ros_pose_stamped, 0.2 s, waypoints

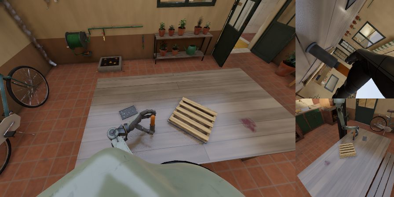R 338 314 152, 66 -75 0, 75 66 1, 115, tips 19 -13 147, 27 125 149, 5 126 150, -16 126 146. Base. Head 50 50. Camera 80 59 845, 41 49 -77, 76 -64 0
pose: {position: {x: 0.3376, y: 0.3141, z: 0.1523}, orientation: {x: 0.292, y: 0.643, z: -0.289, w: 0.646}}
gripper: {position: 0.1152}
thumb: {thumb_x: 0.0193, thumb_y: -0.0131, thumb_z: 0.1474}
index: {index_x: 0.0271, index_y: 0.1253, index_z: 0.1490}
middle: {middle_x: 0.0050, middle_y: 0.1261, middle_z: 0.1499}
ring: {ring_x: -0.0161, ring_y: 0.1261, ring_z: 0.1457}
base: {forward: 0.0000, left: 0.0000, turn_left: 0.000}
head: {pan: 0.871, tilt: 0.872}

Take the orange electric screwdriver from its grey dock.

pose: {position: {x: 0.3764, y: 0.2748, z: 0.1523}, orientation: {x: 0.293, y: 0.645, z: -0.286, w: 0.645}}
thumb: {thumb_x: 0.0192, thumb_y: -0.0128, thumb_z: 0.1476}
index: {index_x: 0.0269, index_y: 0.1253, index_z: 0.1488}
middle: {middle_x: 0.0050, middle_y: 0.1261, middle_z: 0.1496}
head: {pan: 0.868, tilt: 0.873}
